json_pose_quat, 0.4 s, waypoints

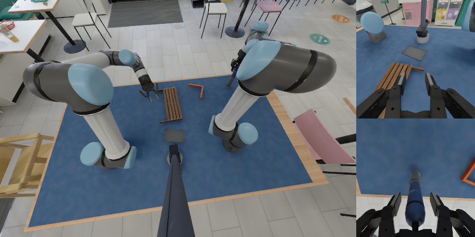R 564 -545 195, 0 0 -100, -5 100 0, 60. L 399 97 170, -78 -33 -53, -34 94 -9, 40. Camera -99 -8 843, 43 -6 -90, -13 -99 0
{"right": {"position": [0.564, -0.545, 0.195], "rotation": [0.001, 0.024, -1.000, 0.000], "gripper": 0.060}, "left": {"position": [0.399, 0.097, 0.170], "rotation": [0.471, 0.128, -0.864, 0.121], "gripper": 0.040}}

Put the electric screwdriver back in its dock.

{"right": {"position": [0.564, -0.545, 0.226], "rotation": [0.002, 0.024, -1.000, 0.000]}, "left": {"rotation": [0.470, 0.132, -0.864, 0.122]}}
